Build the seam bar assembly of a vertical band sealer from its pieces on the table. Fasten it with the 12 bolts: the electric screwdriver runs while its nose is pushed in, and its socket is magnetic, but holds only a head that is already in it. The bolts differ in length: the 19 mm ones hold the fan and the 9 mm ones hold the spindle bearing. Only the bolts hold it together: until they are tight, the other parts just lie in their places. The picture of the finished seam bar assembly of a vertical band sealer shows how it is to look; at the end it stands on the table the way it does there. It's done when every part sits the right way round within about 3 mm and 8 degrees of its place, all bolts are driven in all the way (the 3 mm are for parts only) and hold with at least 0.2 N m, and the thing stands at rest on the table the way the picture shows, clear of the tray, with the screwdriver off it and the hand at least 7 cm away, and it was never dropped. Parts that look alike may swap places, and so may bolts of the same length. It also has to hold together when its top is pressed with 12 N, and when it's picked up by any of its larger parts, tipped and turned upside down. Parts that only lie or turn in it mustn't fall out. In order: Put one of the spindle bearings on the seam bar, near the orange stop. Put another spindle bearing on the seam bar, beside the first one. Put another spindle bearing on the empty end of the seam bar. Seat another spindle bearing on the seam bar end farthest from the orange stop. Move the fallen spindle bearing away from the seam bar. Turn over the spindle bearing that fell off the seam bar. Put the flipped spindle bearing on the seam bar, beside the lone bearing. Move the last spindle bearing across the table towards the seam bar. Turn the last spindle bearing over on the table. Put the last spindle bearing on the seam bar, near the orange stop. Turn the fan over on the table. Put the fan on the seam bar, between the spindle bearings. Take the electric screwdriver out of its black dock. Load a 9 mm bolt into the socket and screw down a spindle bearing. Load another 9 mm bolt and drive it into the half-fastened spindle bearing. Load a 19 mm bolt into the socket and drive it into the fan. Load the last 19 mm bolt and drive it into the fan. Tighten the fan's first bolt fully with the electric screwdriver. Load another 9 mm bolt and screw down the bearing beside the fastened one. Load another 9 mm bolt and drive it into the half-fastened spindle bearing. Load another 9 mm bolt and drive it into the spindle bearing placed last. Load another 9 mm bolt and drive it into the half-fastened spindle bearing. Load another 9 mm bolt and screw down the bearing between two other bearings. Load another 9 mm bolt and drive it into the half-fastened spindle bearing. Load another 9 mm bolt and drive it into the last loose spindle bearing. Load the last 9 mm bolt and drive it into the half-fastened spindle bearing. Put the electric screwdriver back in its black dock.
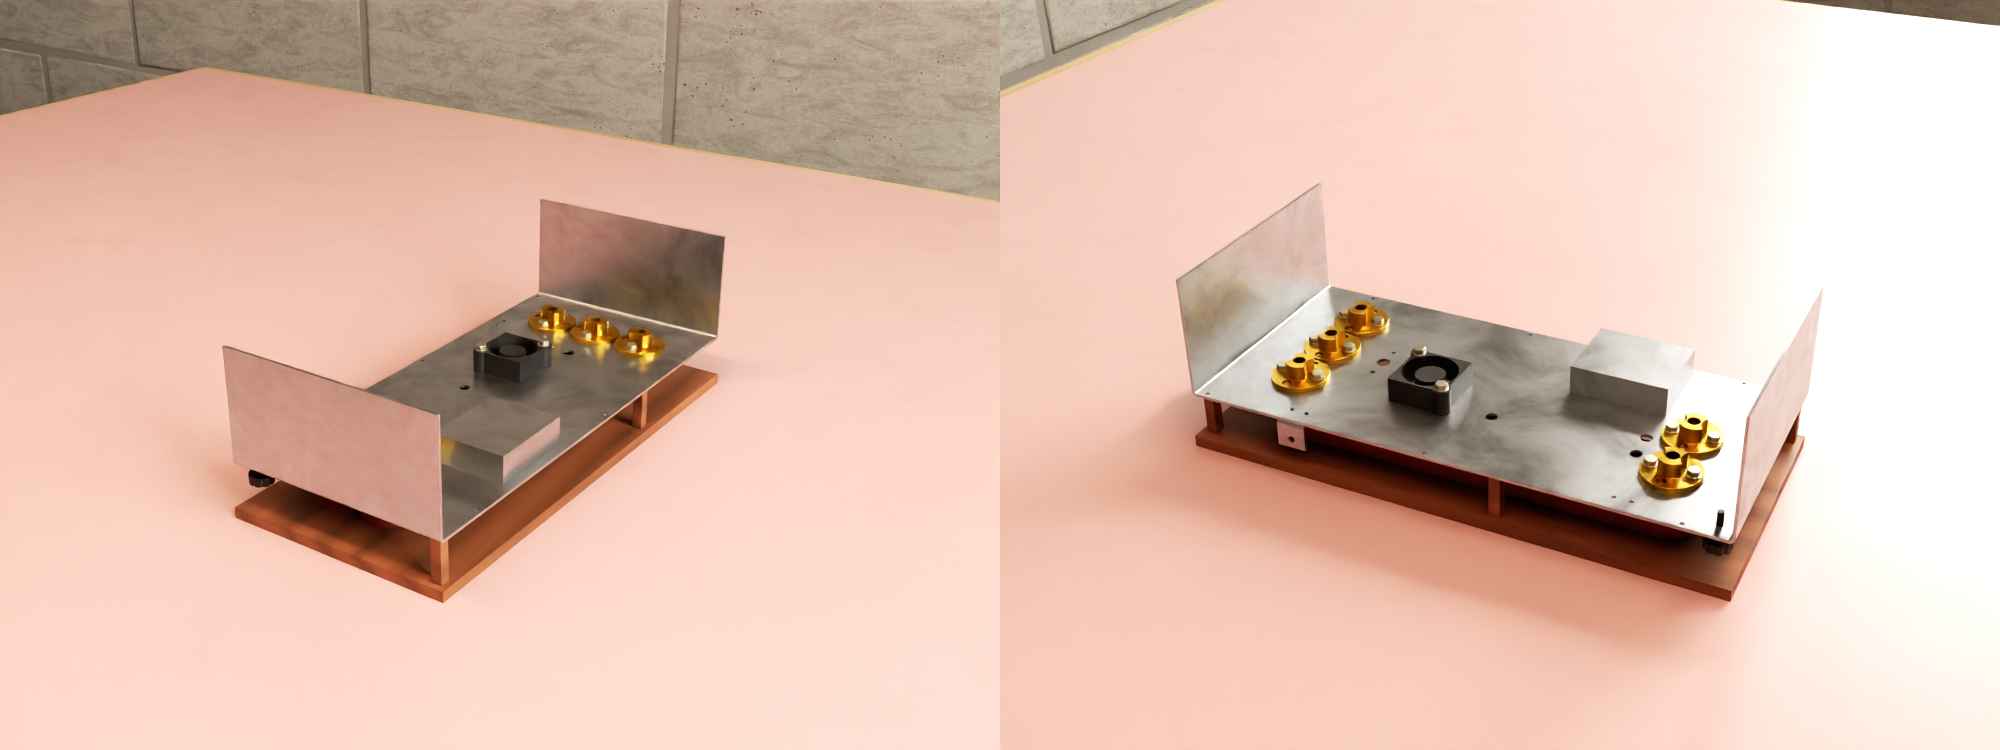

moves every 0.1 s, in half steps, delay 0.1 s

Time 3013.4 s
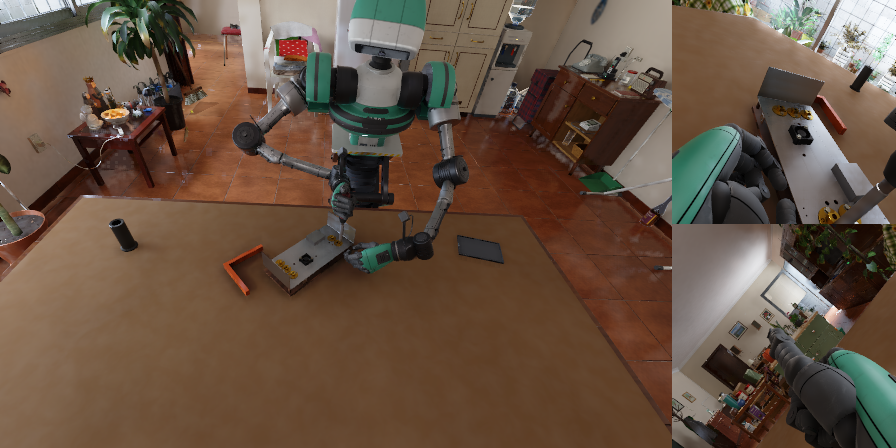C542 R534637415573492432432488428000t566594580i521534565m505531557r489529552l473535566e439632491 L528677410437550560569500572002t518465606i518441608m506457574r490459566l478461560e612640472

R502480501
R500492500
hold
hold
hold
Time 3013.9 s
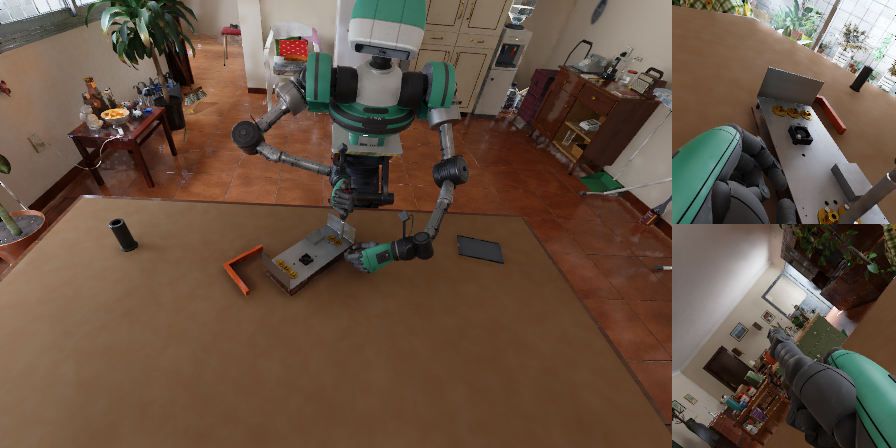C542 R534634415573492432432488428000t566594580i521534565m505531557r489529552l473535566e439631491 L528677410437550560569500572002t518465606i518441608m506457574r490459566l478461560e612640472

hold
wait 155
R500494500 L509486501499498497500
R500486500 L522468500497498493500e542490499
R500478500 L549456499490496486500
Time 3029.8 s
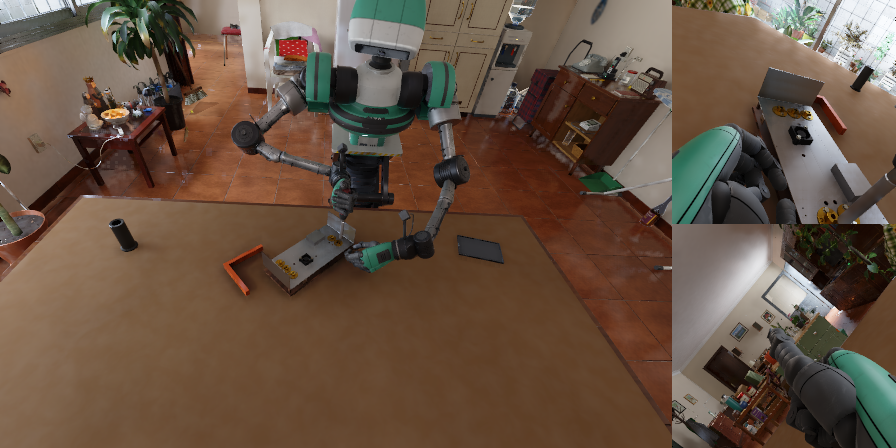C542 R533633415573492432431488428000t566594580i521534565m505531557r489529552l473535566e439631491 L529675410437551559568499573002t518465606i518441608m506457574r490459566l478461560e613640472

R498472499500496500500e491482496 L576456498483494479500
R495468497500494500500 L597458499479492474500
R489466495501490503500 L601462500478492471500
R487466494502486501500 L600466501479492470500
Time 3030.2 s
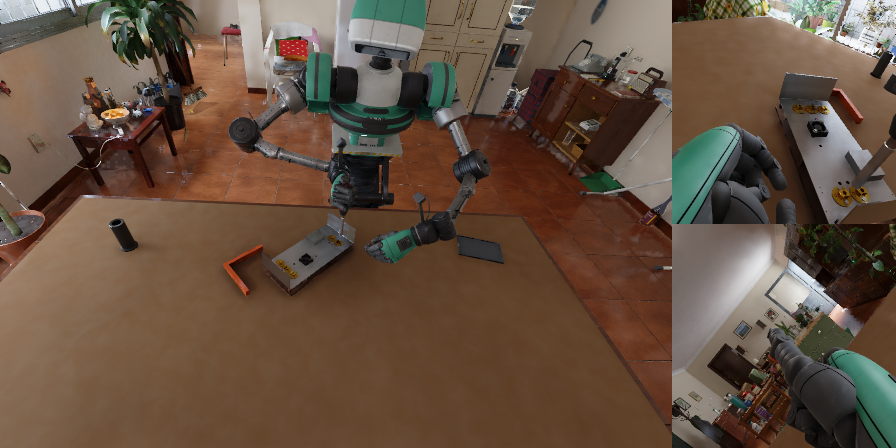C542 R533629415574491434433488427000t566594580i521534565m505531557r489529552l473535566e437628491 L543668409442564551565498576002t518465606i518441608m506457574r490459566l478461560e630635475

R484462492502484501500 L598468505479492470500
R486462493502484501500 L601470507478494468500
R484462492502484501500 L604474506478494468500e572452536
R484462492500484500500 L605478505478492471500
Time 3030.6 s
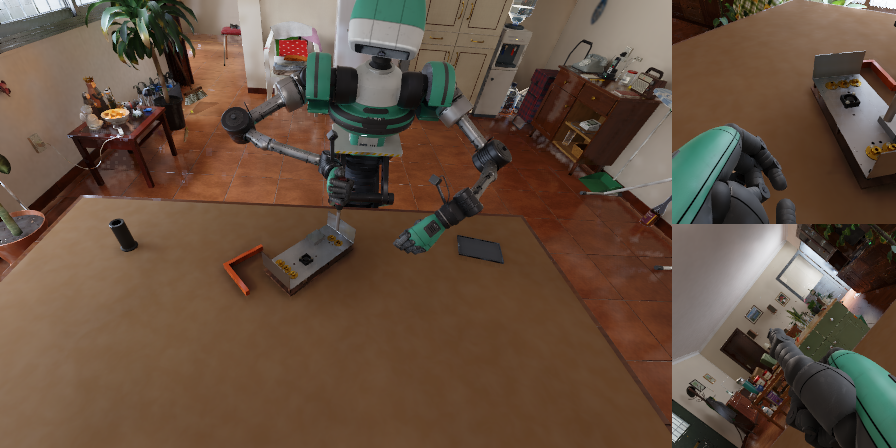C542 R530621413581492442442489419000t566594580i521534565m505531557r489529552l473535566e431621493 L566662410458584535560497580002t518465606i518441608m506457574r490459566l478461560e646628481

R482462491500484500500 L603486504478492471500
R481464492502484501500 L604490502479492470500
R481466492502484501500 L604492502479492470500
R483468493501486503500 L604494502479492470500
